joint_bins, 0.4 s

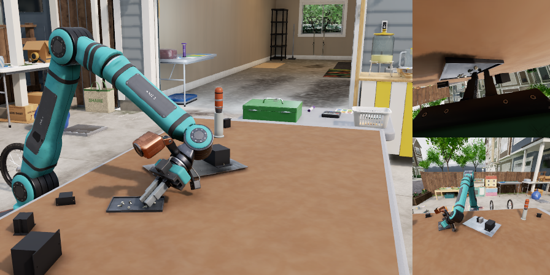R joints 16 21 102 -52 84 126, 677 -355 23, -45 -68 -57, 84 -55 0, 14. Camera 1116 -1372 475, -25 94 -25, 97 26 0

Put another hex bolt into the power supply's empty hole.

128 128 128 128 128 129 32
